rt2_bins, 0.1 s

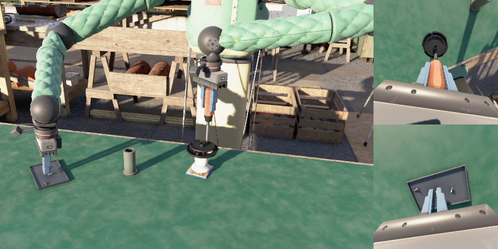R 853 -480 28, 8 -9 -99, -77 -64 0, 7. L 675 19 233, 0 0 -100, -64 -77 0, 29. Base. Camera 1753 144 668, -89 -16 -42, -19 98 3

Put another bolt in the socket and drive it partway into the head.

0 128 128 128 128 128 128 235 127 128 131 128 128 128 255 128 128 128
